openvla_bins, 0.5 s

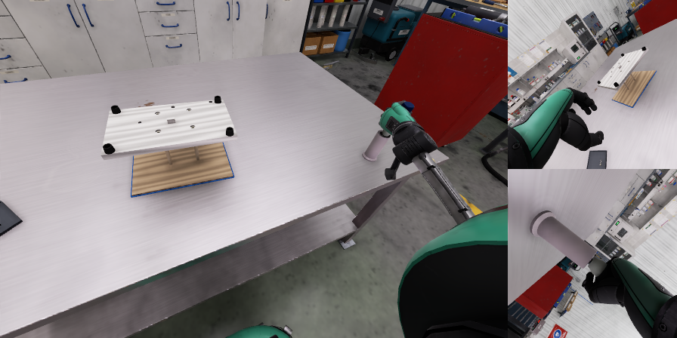R 456 -149 652, 82 -29 49, -56 -56 61, 0, tips 35 63 103, 20 38 69, 6 36 69, -10 33 67, -22 33 66. L -416 28 258, 0 38 93, -21 91 -37, 42, tips 15 -18 124, 24 -75 125, 6 -75 125, -10 -40 66, -21 -39 60. Base. Head -24 39. Camera 492, 7 -67 -74

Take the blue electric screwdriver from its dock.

132 92 88 128 128 128 0 128 128 128 128 128 127 128 128 128 128 129 126 128 128 127 128 128 128 128 128 128 112 128 128 128 128 128 128 128 128 128 128 128 128 128 128 128 128 128 128 128 128
